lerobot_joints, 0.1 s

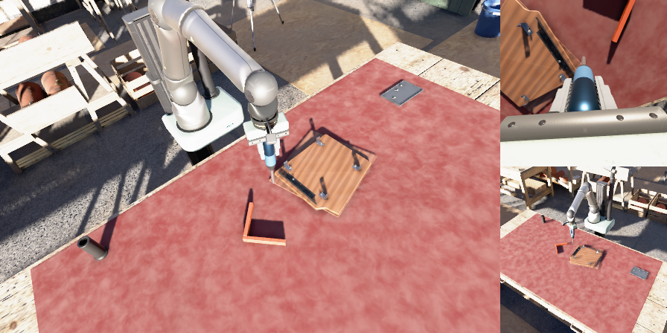R joints 0 21 6 92 -2 68 28, 553 42 209, 0 0 -100, -37 -93 0, 32. Torso joints 404. Base. Camera 1001 -239 808, -57 27 -77, 58 80 -15
{"j1.pos": -0.5, "j2.pos": 20.7, "j3.pos": 5.6, "j4.pos": 92.1, "j5.pos": -2.3, "j6.pos": 67.8, "j7.pos": 28.2, "grip.pos": 29, "t1.pos": 403.6, "forward.pos": 0.0, "left.pos": 0.0, "turn_left.pos": 0.0}

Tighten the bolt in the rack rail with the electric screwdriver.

{"j1.pos": -3.9, "j2.pos": 23.2, "j3.pos": 6.6, "j4.pos": 88.8, "j5.pos": -2.6, "j6.pos": 68.2, "j7.pos": 31.6, "grip.pos": 1, "t1.pos": 403.7, "forward.pos": 0.0, "left.pos": 0.0, "turn_left.pos": 0.0}
